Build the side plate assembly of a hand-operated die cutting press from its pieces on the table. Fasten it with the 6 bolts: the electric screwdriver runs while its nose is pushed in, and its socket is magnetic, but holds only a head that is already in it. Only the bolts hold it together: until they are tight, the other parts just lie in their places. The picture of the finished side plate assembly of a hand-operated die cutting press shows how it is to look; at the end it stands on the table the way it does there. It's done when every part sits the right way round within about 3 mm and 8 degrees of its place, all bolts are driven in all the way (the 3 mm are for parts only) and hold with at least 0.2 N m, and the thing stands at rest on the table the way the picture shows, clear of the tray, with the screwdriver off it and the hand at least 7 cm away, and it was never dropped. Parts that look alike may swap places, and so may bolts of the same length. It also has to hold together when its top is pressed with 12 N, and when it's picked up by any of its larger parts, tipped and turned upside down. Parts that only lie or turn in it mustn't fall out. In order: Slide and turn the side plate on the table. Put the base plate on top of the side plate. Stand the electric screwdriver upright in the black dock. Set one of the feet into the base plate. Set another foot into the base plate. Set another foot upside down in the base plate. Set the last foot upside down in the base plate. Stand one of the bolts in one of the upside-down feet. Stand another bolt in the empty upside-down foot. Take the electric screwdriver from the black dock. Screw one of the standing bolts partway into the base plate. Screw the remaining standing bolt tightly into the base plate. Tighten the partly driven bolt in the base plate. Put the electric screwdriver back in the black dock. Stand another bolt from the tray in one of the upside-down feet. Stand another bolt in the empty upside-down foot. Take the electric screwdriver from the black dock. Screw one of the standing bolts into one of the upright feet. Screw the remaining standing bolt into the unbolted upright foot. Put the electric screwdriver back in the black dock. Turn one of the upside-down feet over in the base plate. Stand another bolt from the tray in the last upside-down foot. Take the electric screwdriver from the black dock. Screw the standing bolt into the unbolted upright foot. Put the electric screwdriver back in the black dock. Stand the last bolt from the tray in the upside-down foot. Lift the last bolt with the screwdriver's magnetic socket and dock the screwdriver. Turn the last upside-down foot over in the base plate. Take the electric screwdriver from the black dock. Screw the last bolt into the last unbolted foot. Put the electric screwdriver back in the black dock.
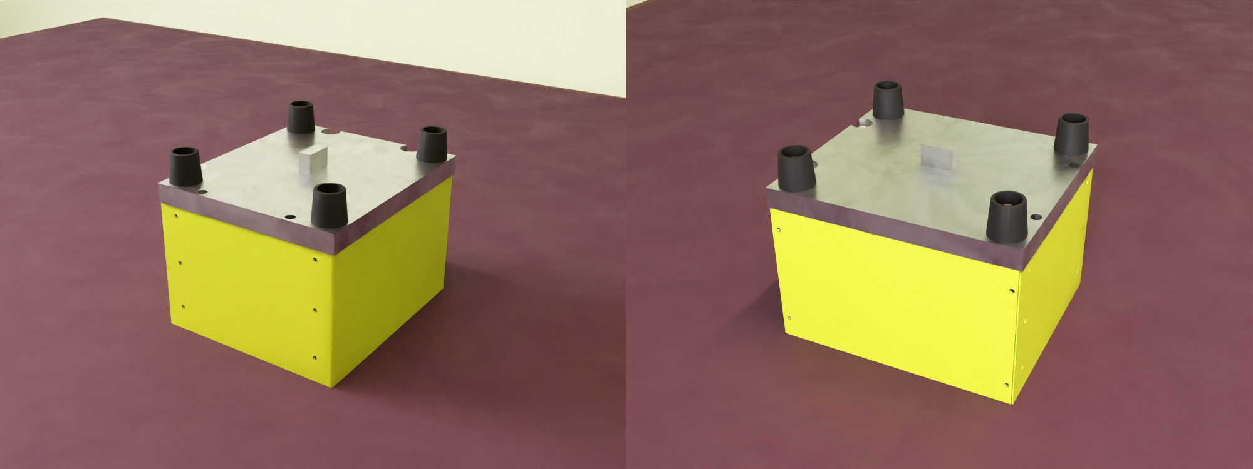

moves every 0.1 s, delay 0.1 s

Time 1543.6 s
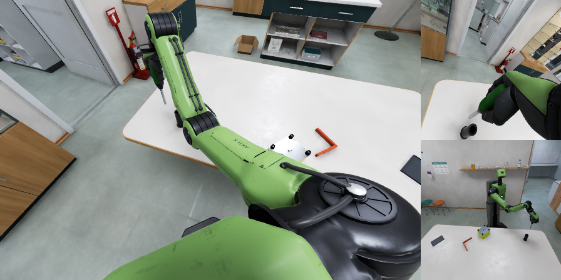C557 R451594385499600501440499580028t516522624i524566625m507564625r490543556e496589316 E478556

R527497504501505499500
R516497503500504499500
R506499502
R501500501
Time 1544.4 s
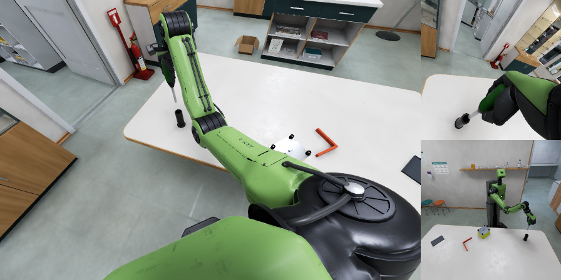C556 R461593388501600501445500584028t516522624i524566625m507564625r490543556e500591319 E478556

hold
R499503500
R498510502
R497521503
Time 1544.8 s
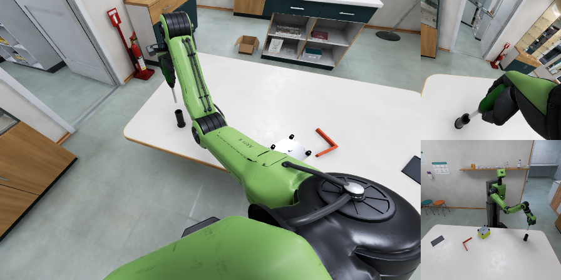C556 R460595388501600501445499584028t516522624i524566625m507564625r490543556e500592319 E478556

R496530504
R497531504
R498524503
R499514502
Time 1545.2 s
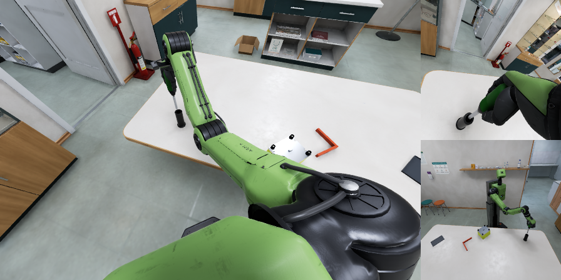C556 R459607390501600501445500584028t516522624i524566625m507564625r490543556e501596316 E478556

hold
hold
hold
hold
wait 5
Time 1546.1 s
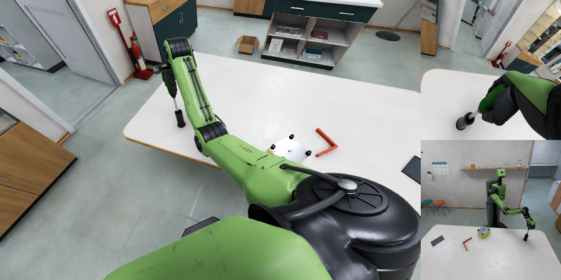C556 R459610391501600501445500584028t516522624i524566625m507564625r490543556e502598315 E478556

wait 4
R500500500500499500500
R500502500
R500507500501499499500
R500513501
R500520501501499499500
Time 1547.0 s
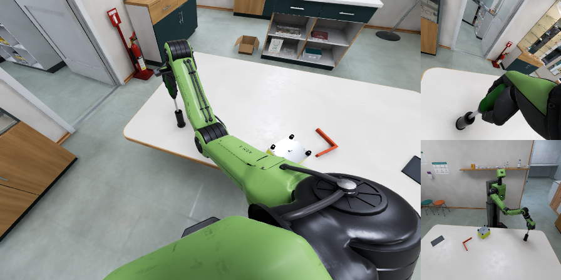C556 R459612391502600502444499583028t516522624i524566625m507564625r490543556e502599315 E478556

R500524500
R500528500
R499530500
R500530499
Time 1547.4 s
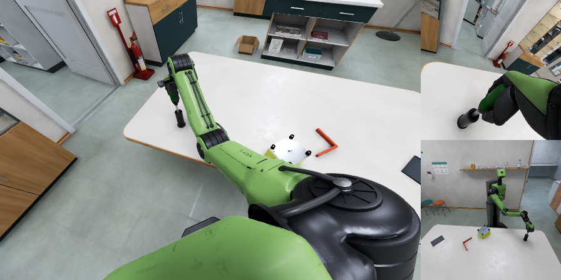C556 R459623391502600502443499582028t516522624i524566625m507564625r490543556e503603312 E478556

R501527499
R501522499
R500515499
R500509499
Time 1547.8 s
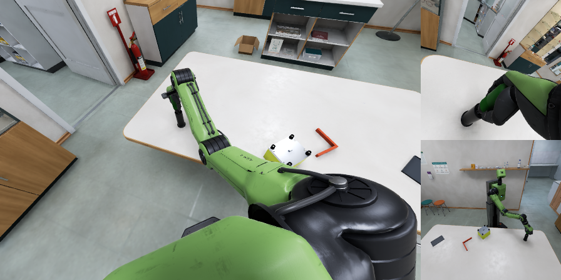C556 R459635391502600502443499582028t516522624i524566625m507564625r490543556e505607309 E478556

R499504499
hold
hold
hold
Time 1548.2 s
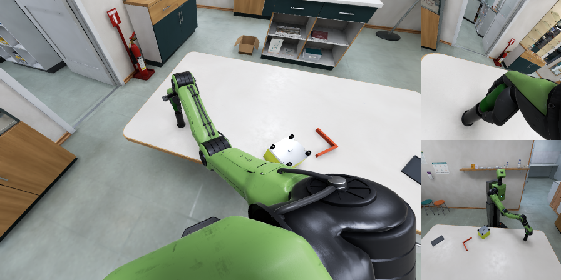C556 R459637391502600503443499582028t515522624i524566625m507564625r490543556e505608309 E478556

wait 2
R499500498t505533489
R499501498
hold
R499502498t506533489
R499503498
R499504498
hold
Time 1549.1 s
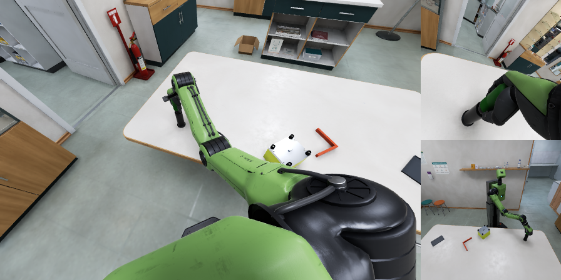C556 R459637391502600503443499582028t515522624i524566625m507564625r490543556e505608308 E478556

R499503497
hold
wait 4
R499504498t505524493i497486495m499491496
Rt501507499i499496499m500497499
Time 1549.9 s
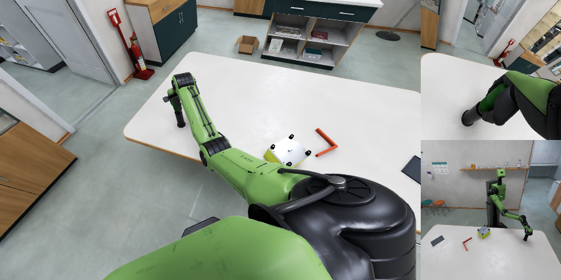C556 R459638392502600503443498582028t515522624i524566625m507564625r490543556e505608309 E478556

Rt500499500i500501500m500501500
Rt500498500i501502500m501502500
Rt500497500i500503500m501503500
Rt501497500i500504500m500505500
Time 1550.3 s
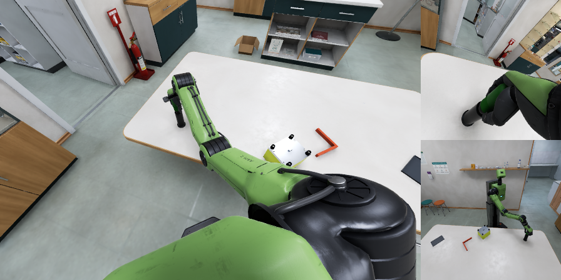C556 R459638392502600503443498582033t514520624i524568625m507566625r490543556e505608309 E478556

R499503498t501493500i500509500m500512500r500498504
Rt501495500i500507500r500499505
Rt500498500m500506500r500499505
R500503499t500502500m499500500r500499505
